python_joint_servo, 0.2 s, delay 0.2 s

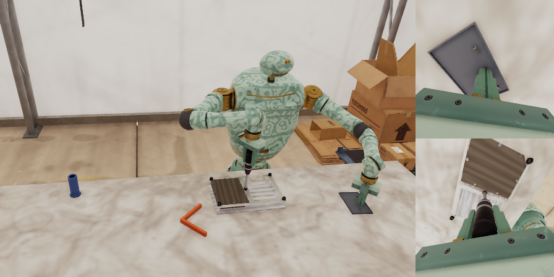R joints 106 45 -79 112 -129 127 78, 484 -191 195, 1 0 -100, -82 -57 0, 34. L joints 79 43 -68 74 -143 109 127, 604 323 15, 0 0 -100, 73 69 0, 2. Torso joints 211. Base. Camera 1696 -625 1013, -86 17 -49, 17 98 4
right.servo_j([1.855, 0.781, -1.373, 1.951, -2.249, 2.209, 1.366])
right.gripper.move(0.034)
left.servo_j([1.385, 0.746, -1.184, 1.296, -2.502, 1.897, 2.209])
left.gripper.move(0.002)
torso.move(0.211)
base.move(0.000, 0.000, 0.000)

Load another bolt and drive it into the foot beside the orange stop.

right.servo_j([1.848, 0.780, -1.376, 1.950, -2.250, 2.205, 1.367])
right.gripper.move(0.000)
left.servo_j([1.386, 0.745, -1.184, 1.295, -2.502, 1.898, 2.208])
left.gripper.move(0.001)
